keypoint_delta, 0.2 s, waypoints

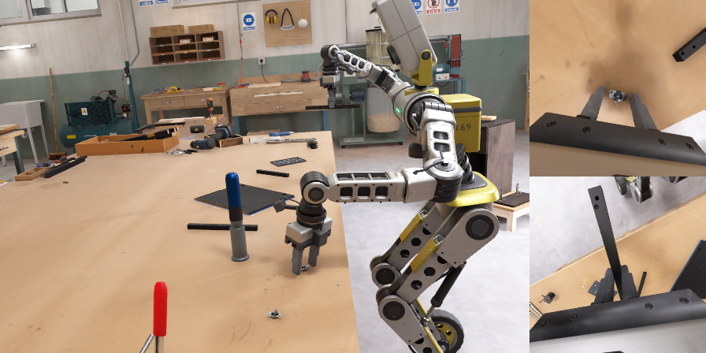R 260 237 1930, 0 100 1, -34 1 -94, 14. L 54 507 1036, -15 97 17, 73 0 68, 47. Base. Camera 521, -2 26 97, 100 8 0

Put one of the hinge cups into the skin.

R500500500495500487505500513 L500500500495500495505500505 B500500500
